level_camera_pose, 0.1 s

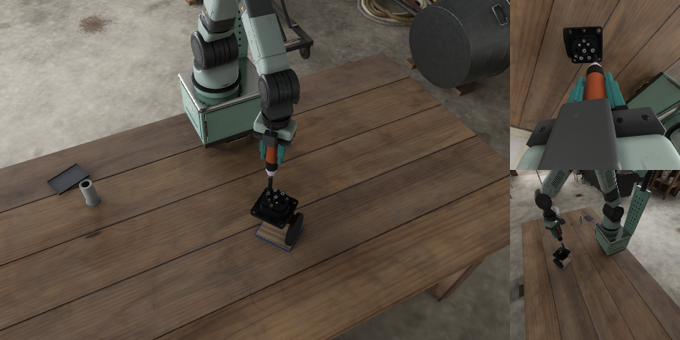R 61 801 712, -1 100 0, -93 -1 35, 34. Camera 1113, 1 77 64, 100 -2 0
R515700428499600500407499535034

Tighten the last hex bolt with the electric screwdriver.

R515701428499600500406499535000
